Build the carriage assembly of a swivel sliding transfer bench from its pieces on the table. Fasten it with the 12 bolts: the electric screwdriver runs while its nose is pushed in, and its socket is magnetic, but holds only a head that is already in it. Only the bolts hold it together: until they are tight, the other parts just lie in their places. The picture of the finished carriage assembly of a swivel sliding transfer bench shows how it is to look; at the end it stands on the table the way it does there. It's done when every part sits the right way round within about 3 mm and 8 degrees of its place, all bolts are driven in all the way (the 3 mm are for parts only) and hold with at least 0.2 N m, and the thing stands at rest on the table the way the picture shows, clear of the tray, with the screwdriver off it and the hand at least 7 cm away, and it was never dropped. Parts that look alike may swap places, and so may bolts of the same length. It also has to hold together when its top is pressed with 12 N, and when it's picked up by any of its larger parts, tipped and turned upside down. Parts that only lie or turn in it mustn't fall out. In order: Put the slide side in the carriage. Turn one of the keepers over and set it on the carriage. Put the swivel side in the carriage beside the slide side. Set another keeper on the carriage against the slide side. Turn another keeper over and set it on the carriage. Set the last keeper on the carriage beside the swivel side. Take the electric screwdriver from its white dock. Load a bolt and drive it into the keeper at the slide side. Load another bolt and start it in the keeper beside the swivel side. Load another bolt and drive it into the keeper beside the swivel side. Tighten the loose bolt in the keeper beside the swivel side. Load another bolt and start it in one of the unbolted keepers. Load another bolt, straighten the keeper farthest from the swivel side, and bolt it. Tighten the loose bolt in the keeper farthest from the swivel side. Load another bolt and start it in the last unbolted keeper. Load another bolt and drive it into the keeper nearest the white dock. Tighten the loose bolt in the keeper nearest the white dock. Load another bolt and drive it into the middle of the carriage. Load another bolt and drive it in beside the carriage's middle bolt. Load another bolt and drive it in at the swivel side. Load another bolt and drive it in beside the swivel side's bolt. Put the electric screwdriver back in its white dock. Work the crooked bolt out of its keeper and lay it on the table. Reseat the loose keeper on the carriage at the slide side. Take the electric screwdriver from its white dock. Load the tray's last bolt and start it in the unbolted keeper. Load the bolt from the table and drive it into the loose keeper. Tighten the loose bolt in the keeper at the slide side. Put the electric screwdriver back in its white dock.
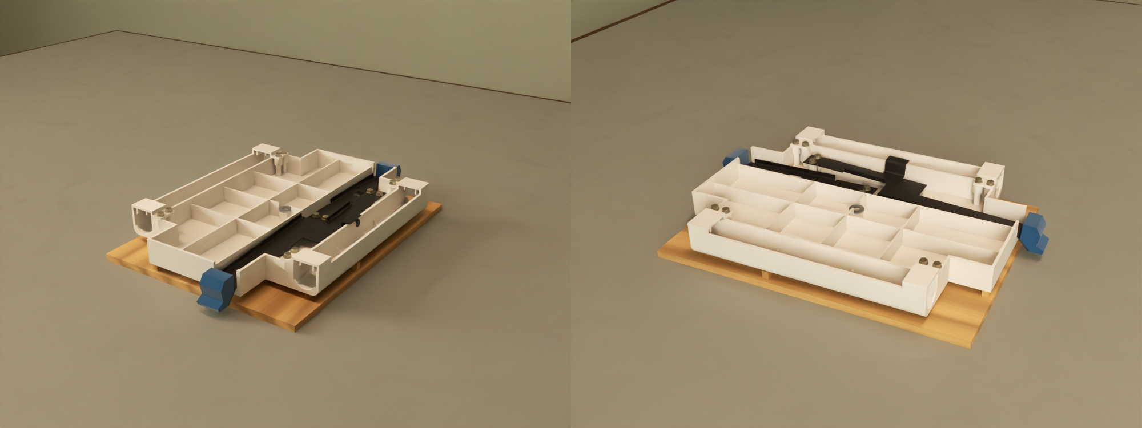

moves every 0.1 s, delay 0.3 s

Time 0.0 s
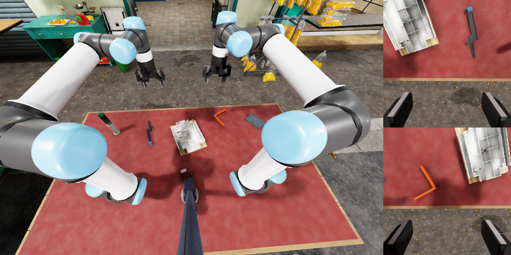C557 R534619405499600500400499494085 L446621401501600501400501494085

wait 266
R499501498 L500501499500502500500
R497504494 L499505497500505500500
R494509487500499500497 L498509495500509500496
R491515478500498500507 L497512493500514500500
R488521470500497500500 L496513491500517499500
R485523466500496500497 L496514491499518499500
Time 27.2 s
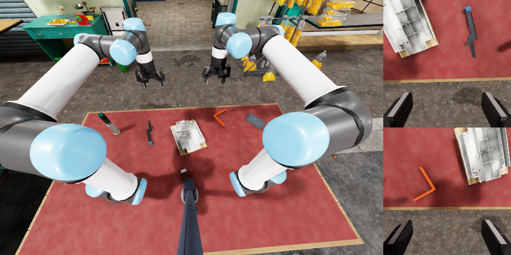C557 R532622401499600499400499493082 L445624399501600501400501505081

R484525463500497500494 L496514491499518500496
R483526462500497500500 L496514491500517500500
R482527461501496501497 L496513490500518499497
R482526463500496501500 L497514490500518499500
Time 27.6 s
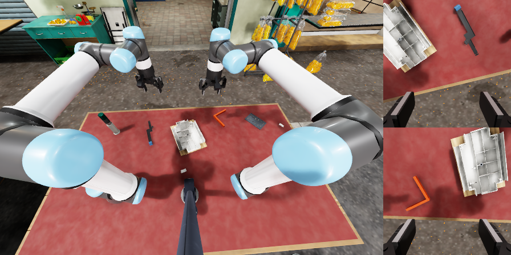C557 R526631388500600499401500489076 L443630396502600499404502528078

R482527461500497500496 L497514491500518500497
R483527461500497500500 L496514490500518500500
R484527461500497501497 L496514490500517500497
R484527461500497501500 L496514491499517499500
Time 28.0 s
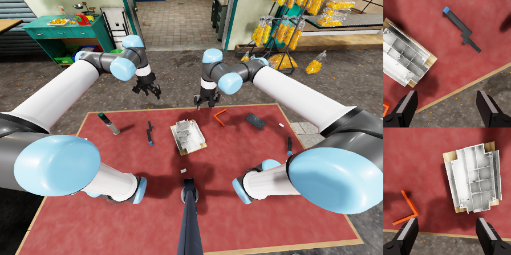C557 R518643371500600500401500484070 L442636392502600499416503554073

R483526462500496500496 L495514491499517499497
R482527462500496500500 L495514490500518499500
R482526463500497501497 L496514490500518500500
R483527463499497501500 L495514490500518500500
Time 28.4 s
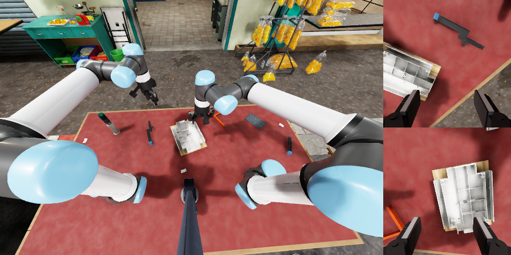C557 R511655354500600500402500479064 L440642387503600498433504574067

R484526464499497501497 L495514491500518499495
R483527464500496501500 L496515491500518499500
R483527463500496501496 L496516491500518499500
R484525464500497501500 L496514490500517499500
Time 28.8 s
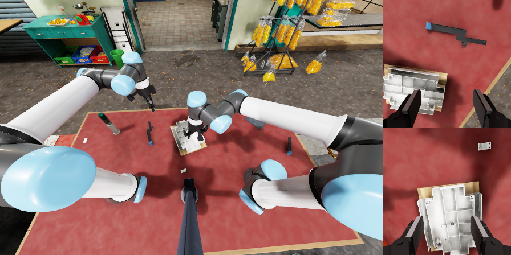C557 R503667338500600499403500474059 L438648383503600497456504590063

R483525465500497501497 L496514490500517499496
R482525464499496501500 L496514491500517500500
R482526465499497501497 L496515491500518499497
R485527469500497501500 L496513491500517499500
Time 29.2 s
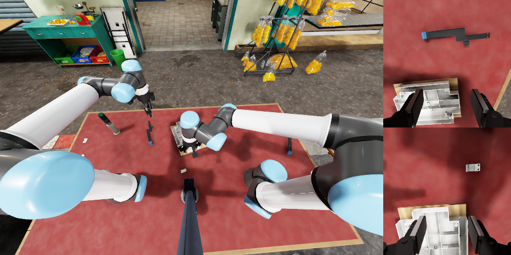C557 R496678322500600500405500469053 L436655379504600497482504598059

R488530474 L496514490500518499497
R493530486499499501500 L496514490500518499500
R497529494 L496514490500518499497
R499521499 L496513492500517499500
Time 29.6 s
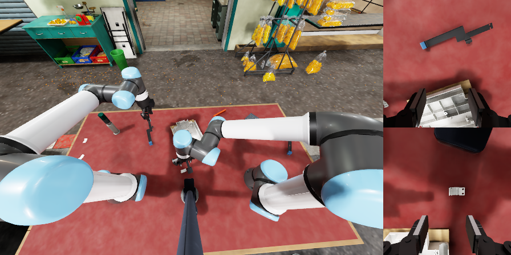C557 R489690308500600500406500465050 L434661375504600496509504599053

R499513500 L496514491500517499497
R500505501 L496514491500517499500
R500501501 L496515491500518499500
L496515490500518499500
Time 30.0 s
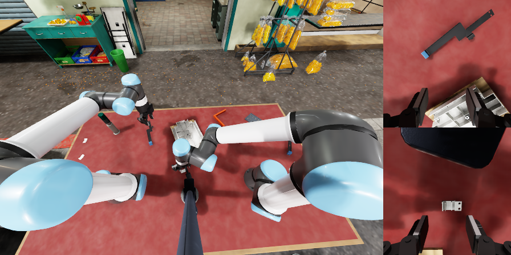C557 R488700306500600499407499464050 L432668371504600495536504593048

L496514490500518499496
L496514490500518498500
L496515491500517498497
L496514491500517499500
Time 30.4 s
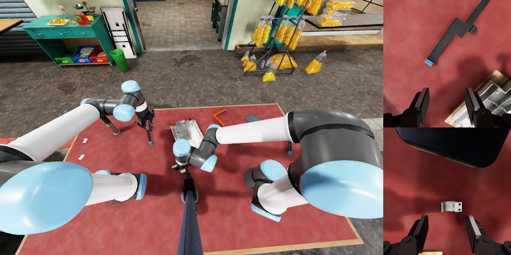C557 R488700306499600499407499464050 L430674367504600494560503580044

L496515491500518499497
L496515492500518499500
L496516491500517498497
L496518490500517498500
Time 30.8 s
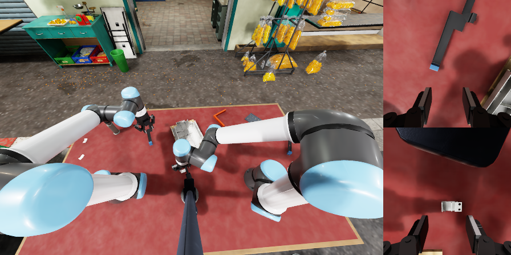C557 R488700306499600499407499464050 L428682362504600493581501558039

L497521490500515499500
L498526492500510500500
L499527495501505500500
L500523497
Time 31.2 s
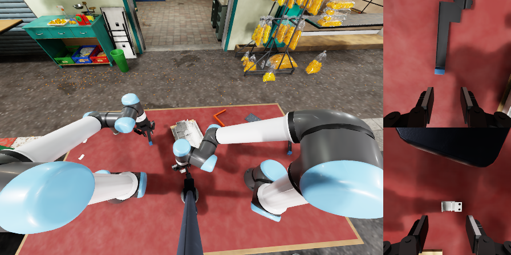C557 R488700306499600499407499464050 L427689359504600492592499538036

L501514498
L501506499500500500500
hold
hold
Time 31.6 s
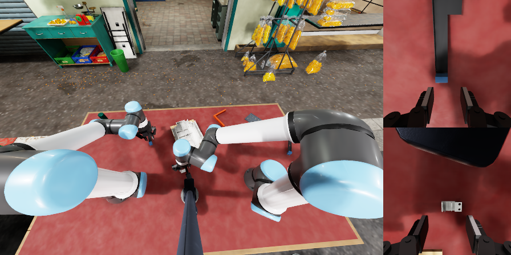C557 R488700306499600499407499464050 L427699357504600492594499534036

hold
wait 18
L500500500500500500503
L499504499500500500503
L497509497500500500493
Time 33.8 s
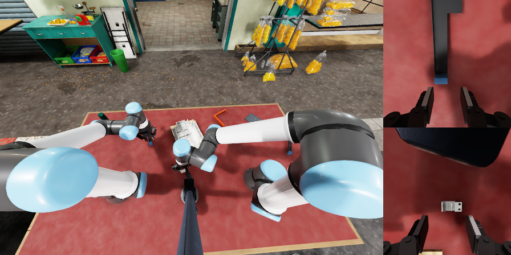C557 R488700306499600499407499464050 L427699357504600492594499534037

L496514494
L497518493
L498518494500499500500
L499513497
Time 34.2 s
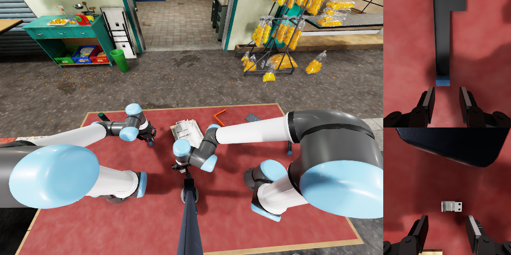C557 R488700306499600499407499464050 L426702356504600492594499534032

L500509499
L500506500
L499504499500500500503
L499502500
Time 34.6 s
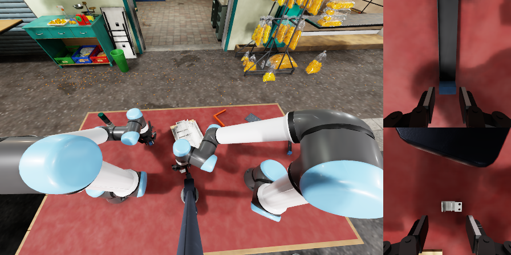C557 R488700306499600499407499464050 L425709354504600492594499535033

hold
L501500500500500500491
hold
L500500500
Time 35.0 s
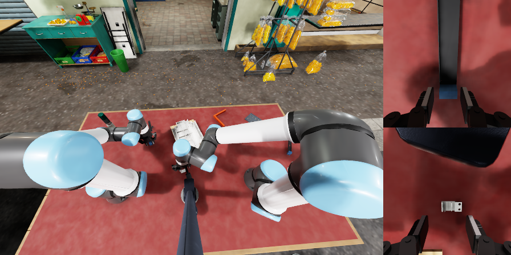C557 R488700306499600499407499464050 L425710354504600492594499535036

hold
L500500500500500500473
hold
hold
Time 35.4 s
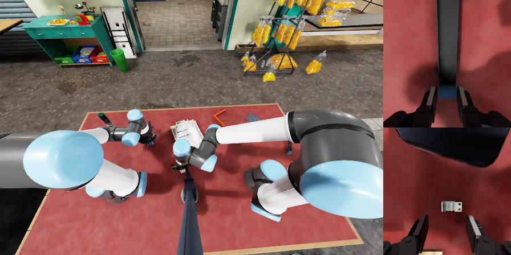C557 R488700306499600499407499464050 L425710354504600492594499535027

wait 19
R504499499 L500496500
R509498498 L500489500
R520495497 L500478500
R533492495 L501468499
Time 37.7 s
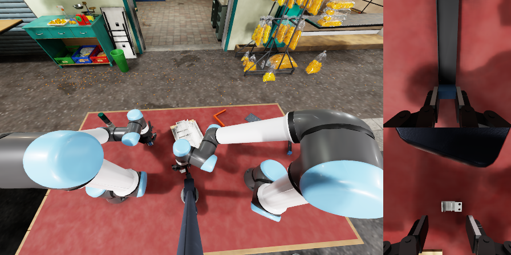C557 R489700306499600499407499464050 L425710354504600492594499535020

R542489494 L509464499
R547489494 L521466497500500500500
R547489494 L533477495
R545488494 L542489494501500500500
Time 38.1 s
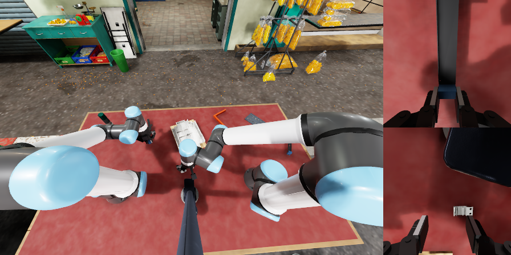C557 R499698304499600499407499464050 L426699354505600492594498535020

R542489494 L547497493501500500500
R541490495 L548499493501500500500
R532492496 L549499493501500500500
R520495497 L549500493502500499500
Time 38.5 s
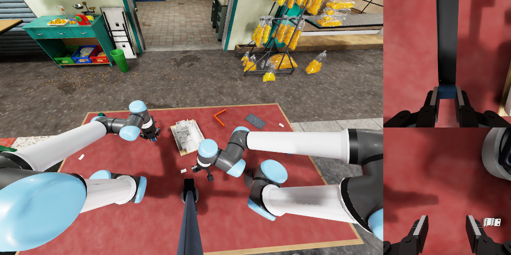C557 R519692302498600499407498464050 L441691351503600493594499535020

R510497498 L550500493
L550500493501499499500
L550500493501499500500
L550499494
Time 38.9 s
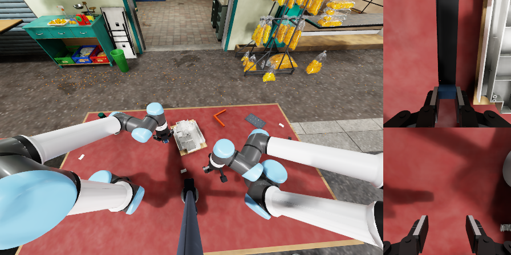C557 R531690300498600499407498464050 L462690348502600495594499535020

L550499494501500499500
L549499493502500499500
L549499492
L548499492501500499500
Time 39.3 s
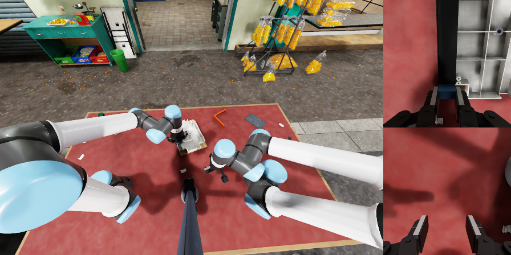C557 R531689300499600499407499464050 L484690345501600496593500536020

L544504493501500499500
L537509494
L526518496
L512525498
